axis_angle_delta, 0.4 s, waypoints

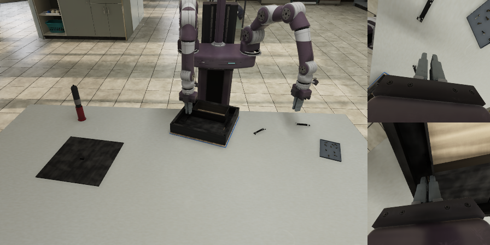R 340 -170 63, 0 4 -100, 32 95 4, 9. L 418 401 151, 0 0 -100, 95 32 0, 12. Base. Camera 1647 -126 877, -82 -5 -56, -6 100 0

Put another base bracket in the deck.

right position: 0.3 -2.1 5.1; rotation: -0.14 0.98 -0.14 14.6; gripper: 0.9
left position: -4.1 4.8 -5.2; rotation: -0.05 0.03 -1.00 15.0
base: 0.0 0.0 0.0
